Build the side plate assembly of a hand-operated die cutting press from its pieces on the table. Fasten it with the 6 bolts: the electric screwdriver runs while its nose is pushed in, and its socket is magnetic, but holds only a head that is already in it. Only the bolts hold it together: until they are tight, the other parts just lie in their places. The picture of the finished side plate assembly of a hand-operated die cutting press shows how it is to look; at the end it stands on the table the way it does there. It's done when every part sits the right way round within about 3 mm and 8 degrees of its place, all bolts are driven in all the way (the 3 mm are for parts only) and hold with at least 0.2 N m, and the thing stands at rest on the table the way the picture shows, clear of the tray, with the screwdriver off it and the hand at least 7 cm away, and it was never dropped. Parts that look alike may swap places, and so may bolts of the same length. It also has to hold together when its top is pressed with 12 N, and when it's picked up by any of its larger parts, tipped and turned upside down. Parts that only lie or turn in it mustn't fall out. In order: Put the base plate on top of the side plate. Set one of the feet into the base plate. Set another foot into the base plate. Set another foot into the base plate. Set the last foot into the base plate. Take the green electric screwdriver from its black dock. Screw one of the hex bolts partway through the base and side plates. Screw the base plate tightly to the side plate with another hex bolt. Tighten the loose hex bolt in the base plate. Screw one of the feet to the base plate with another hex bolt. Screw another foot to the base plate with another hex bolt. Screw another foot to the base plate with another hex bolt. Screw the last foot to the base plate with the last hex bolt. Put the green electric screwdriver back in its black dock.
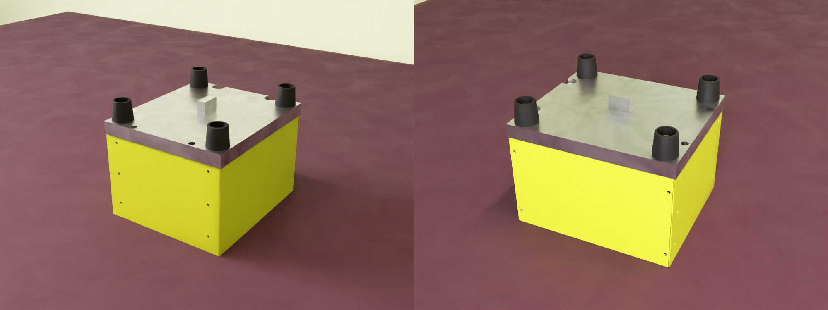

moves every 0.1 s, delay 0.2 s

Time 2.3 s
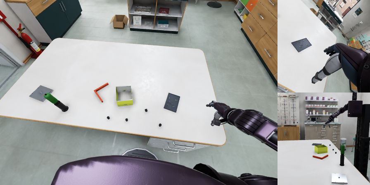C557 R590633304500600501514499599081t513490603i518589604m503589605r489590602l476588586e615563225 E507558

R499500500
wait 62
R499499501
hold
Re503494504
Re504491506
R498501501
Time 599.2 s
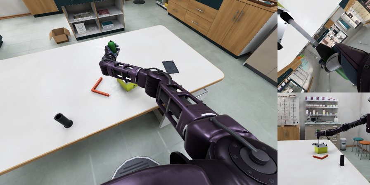C553 R469598404558510581418509557000t512538599i517536603m505527599r490538602l475541590e517579319 E482554

hold
R499502499
hold
R500502499
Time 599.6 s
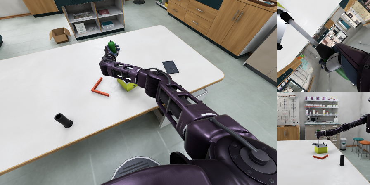C553 R468598404558510581418509557000t512538599i517536603m505527599r490538602l475541590e517579319 E482554

hold
hold
R499502499
hold
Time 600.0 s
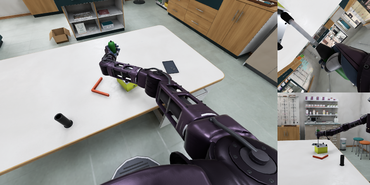C553 R469598404558510581418509557000t512538599i517536603m505527599r490538602l475541590e517579319 E482554

hold
hold
hold
hold
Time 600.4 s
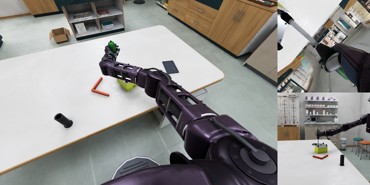C553 R468598404558510581418510557000t512538599i517536603m505527599r490538602l475541590e517579319 E482554

hold
hold
R499502499
hold
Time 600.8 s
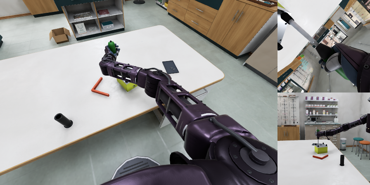C553 R468598404558510581418510557000t512538599i517536603m505527599r490538602l475541590e517579319 E482554

hold
hold
R499502499
hold
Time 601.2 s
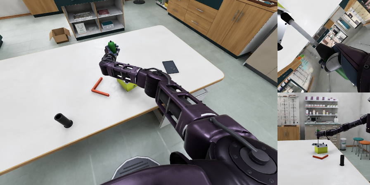C553 R468598404558510581418510557000t512538599i517536603m505527599r490538602l475541590e517579319 E482554

hold
hold
R500503498
hold
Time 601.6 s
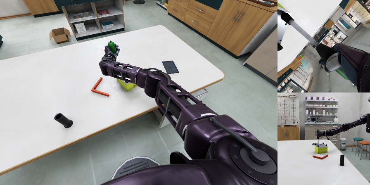C553 R468599404557510581418510557000t512538599i517536603m505527599r490538602l475541590e516579319 E482554

hold
hold
hold
hold
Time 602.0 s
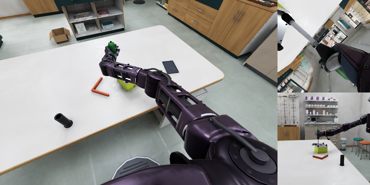C553 R468599404557510581418510557000t512538599i517536603m505527599r490538602l475541590e517579319 E482554

hold
hold
hold
hold
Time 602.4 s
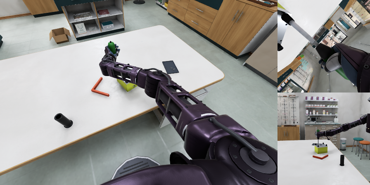C553 R468599404557510582418509556000t512538599i517536603m505527599r490538602l475541590e517579319 E482554

R500502499l500497499
R500503499
hold
hold
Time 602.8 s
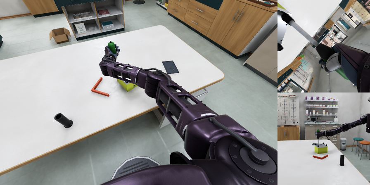C553 R469599404557510581418509557000t512538599i517536603m505527599r490538602l476541590e517579319 E482554

hold
hold
hold
R499502500
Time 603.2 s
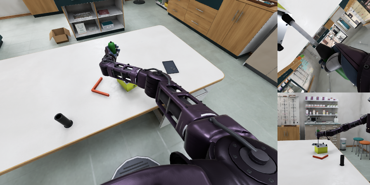C553 R468599404557510581418509557000t512538599i517536603m505527599r490538602l476541590e517579319 E482554

hold
hold
Rl499498500
hold
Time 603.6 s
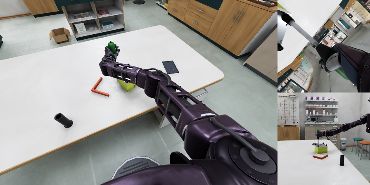C553 R468599404558510581418510557000t512538599i517536603m505527599r490538602l476541590e516579319 E482554

hold
Rl500497499
hold
hold
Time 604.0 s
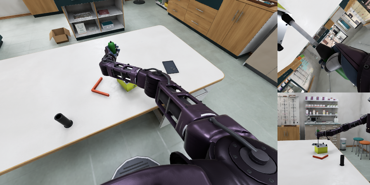C553 R468599404557510581418510557000t512538599i517536603m505527599r490538602l475541591e516579319 E482554

hold
Rl500497499
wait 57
R500501499
R500500499
R500499499
R500497499
R500494498
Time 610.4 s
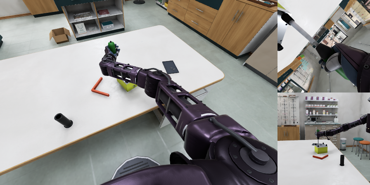C553 R468599404557510581418510557000t512538599i517536602m505527599r490538602l475541590e517579319 E482554

R501490498501498499500
R503485497503495499500
R506481496504493499500
R508481495505490499500
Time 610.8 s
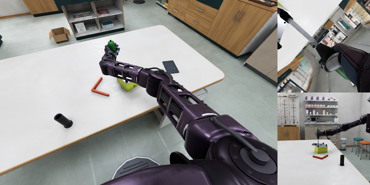C553 R469595403555508583417510555000t512538599i517536602m505527599r490538602l476541590e521578320 E482554

R510480495506486498500
R513480493507483497500
R515480492507480496500e549490504
R516482491507478495500
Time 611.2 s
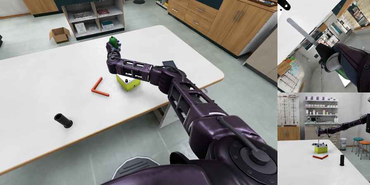C553 R472588402540499592408508539000t512538599i517536602m505527599r490538602l476541590e535577322 E482554

R517485490506477493500
R518488490506477492500
R519489490505477491500
R519492489504477490500
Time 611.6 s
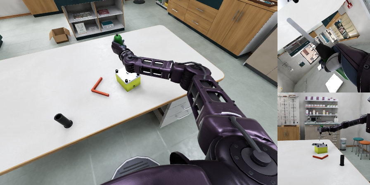C553 R478582398509488599402514511000t512538599i517536602m505527599r490538602l476541590e555573321 E482554

R519494488502478489500
R519495488501478487500i497474480
R520495488500479486500
R520496487500480485500
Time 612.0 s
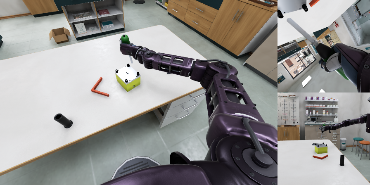C553 R485579394477485596406529482000t512538599i517536602m505527599r490538602l476541590e569567318 E482554

R521497485499480485500i497473479
R520497484497481483500
R520498483496482482500e514472494
R520499482496483481500
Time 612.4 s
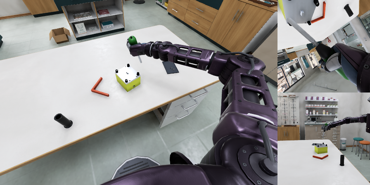C553 R492579388449494586423547458000t512538599i517536603m505527599r490538602l476541590e578556314 E482554

R521502481496484481500
R520502481495485480500
R519505480494486479500
R519509479494488478500l499498500
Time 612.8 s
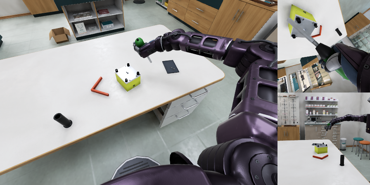C553 R499580380432513572448561440000t512538599i517536603m505527599r490538602l476541590e582547312 E482554

R519514478494489478500
R518519477494490479500l499497499
R516524478495491480500
R514531479495492481500
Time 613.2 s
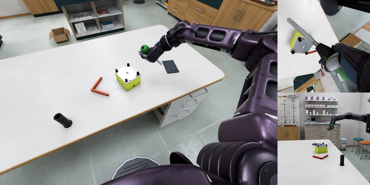C553 R507586371429538559477567430000t512538599i517536603m505527599r490538602l475541591e584541311 E482554

R512535481495493482500e494497505
R511539484495495484500
R510541485496496485500
R509543486497497487500
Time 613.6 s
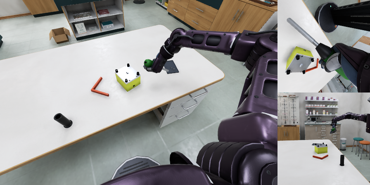C553 R513603364435558549501565424000t512538599i517536603m505527599r490538602l476541590e582542312 E482554

R509542487497497488500
R508542487497497489500
R506541488497498490500e487509509
R505538489498499491500e489513507
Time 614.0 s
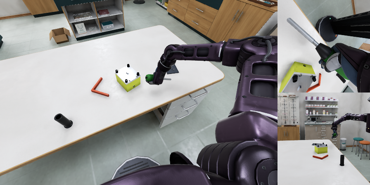C553 R517621358444570544515561422000t512538599i517536603m505527599r490538602l476541590e578546315 E482554

R505533491498499493500
R504526493499499494500
R503518495499499495500
R501512496
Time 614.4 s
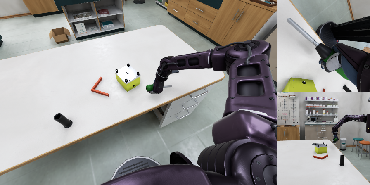C553 R519634355450576541522557421000t512538599i517536603m505527599r490538602l476541590e574550317 E482554

R500508497499500498500
R500503498500500499500
hold
hold
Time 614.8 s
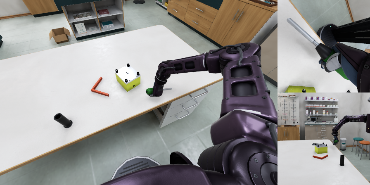C553 R520639354452578540524555420000t512538599i517536603m505527599r490538602l476541590e572552318 E482554

R500498499500500499500
hold
hold
hold
R499498498
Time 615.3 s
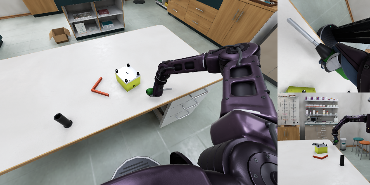C553 R520639354453578540524555420000t512538599i517536603m505527599r490538602l476541590e572552318 E482554

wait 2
B500498501
R500498499 B500493505
B501485511
B501476516
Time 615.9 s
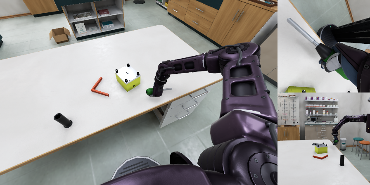C553 R520639354453578540524555420000t512538599i517536603m505527599r490538602l476541590e573552319 E482554

B501468521
B501462526
B502456531
B503451535
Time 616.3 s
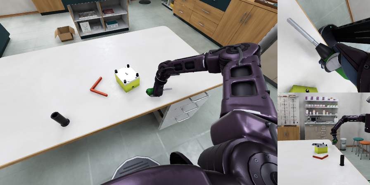C553 R520639355453578540524555420000t512538599i517536603m505527599r490538602l476541590e573552318 E482554

B503446538
B503443539
B504441540
B504440541
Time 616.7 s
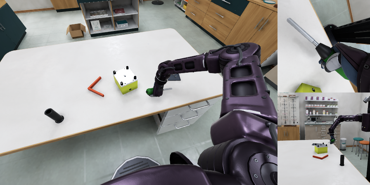C553 R520639355453578540524555420000t512538599i517536603m505527599r490538602l476541590e573552318 E482554

B504440542
B503442541
B503445538
B503447536
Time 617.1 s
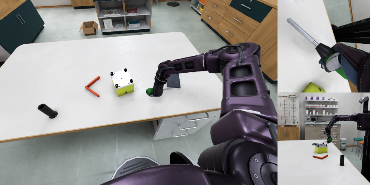C553 R519639354453578540524555420000t512538599i517536603m505527599r490538602l476541590e572552318 E482554

B503451533
B502457530
B502463526
B501470521
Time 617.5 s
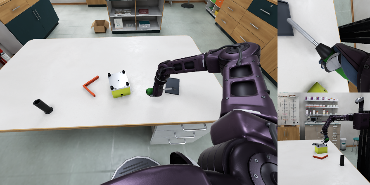C553 R519639354453578540524555420000t512538599i517536603m505527599r490538602l476541590e572552318 E482554

B501478515
B500487510
B500494504
hold
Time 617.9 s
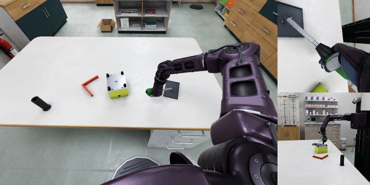C553 R519639354453578540524555420000t512538599i517536603m505527599r490538602l476541590e571552318 E482554

hold
Rl498498500
hold
hold
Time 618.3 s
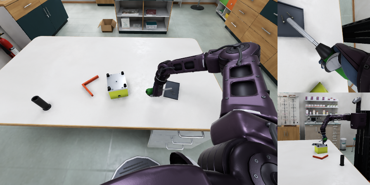C553 R520639354453578540524555420000t512538599i517536603m505527599r490538602l475541591e572552318 E482554

Rl499496499
hold
Rl500496499
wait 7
Rl500496499
hold
hold
R500500498
R501502498
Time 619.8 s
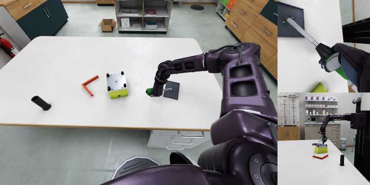C553 R520639354453578540524555420000t512538599i517536603m505527599r490538602l475541591e572552318 E482554

R501504499
R502504499l501496499
R501504499
R501504499501501499500
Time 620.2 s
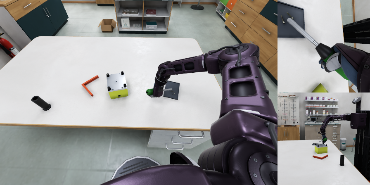C553 R520641354453578540524555420000t512538599i517536603m505527599r490538602l475541591e572553318 E482554

R500503499
hold
hold
hold
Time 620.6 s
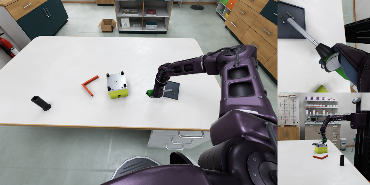C553 R521642355453578541524556421000t512538599i517536602m505527599r490538602l475540591e572554318 E482554

hold
hold
hold
hold
hold
hold
Rl502496498
hold
hold
hold
Rl500498499
hold
hold
hold
hold
Rl499498500
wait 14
Ri497474480
R501499498499499500500
R501500497
R501502495500499500500l501497499
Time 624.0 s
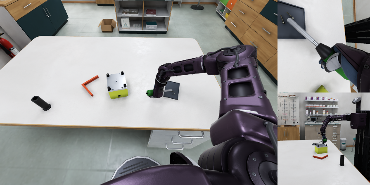C553 R521642354453578541524556421000t512538599i517536603m505527599r490538602l475541591e572554318 E482554

R501503494i497473479e505505497
R501503494500499500500
R501502495
R501502495500499500500
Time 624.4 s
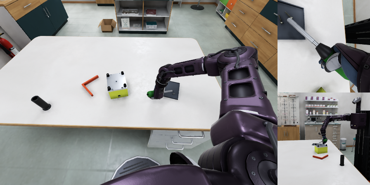C553 R521643353452578540525556421000t512538599i517536603m505527599r490538602l476540591e573555318 E482554

R502503494500498499500l500497499
R502502495
R502502495500499500500
R501503495
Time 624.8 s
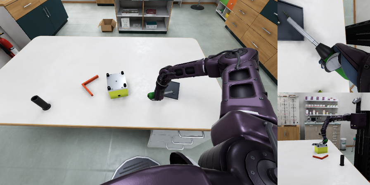C553 R522645351452579539527555421000t512538599i517536603m505527599r490538602l476540591e574556317 E482554

R501503495499499500500
R500503495
R500503496500499500500
R501503497
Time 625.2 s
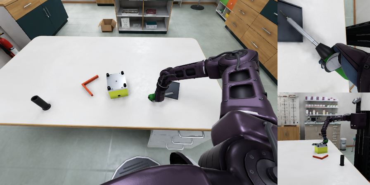C553 R523647350451579538527555421000t512538599i517536603m505527599r490538602l476540591e574557317 E482554

R501503498
R501504498
R500503499
R501501500
